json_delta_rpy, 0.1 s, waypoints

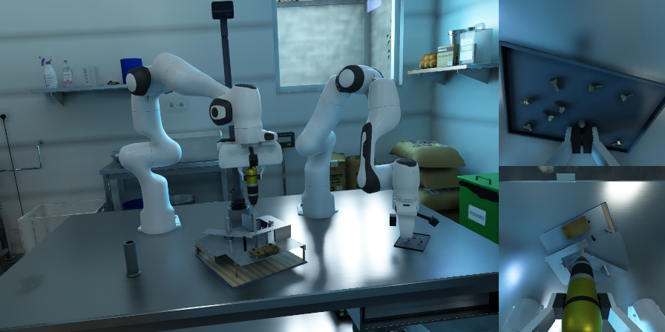R 501 23 307, 2 0 -100, 0 -100 0, 34. L 438 573 16, 0 0 -100, 90 -44 0, 3. Camera 1630 -83 572, -98 9 -20, 10 99 -6

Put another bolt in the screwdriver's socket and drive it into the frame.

{"right": {"position": {"x": -1.1, "y": 0.1, "z": -6.1}, "rotation": {"roll": 0.0, "pitch": 0.4, "yaw": -0.1}, "grip": 0.31}, "left": {"position": {"x": 0.2, "y": 0.4, "z": 0.0}, "rotation": {"roll": 0.1, "pitch": -0.1, "yaw": 0.6}, "grip": 0.07}}
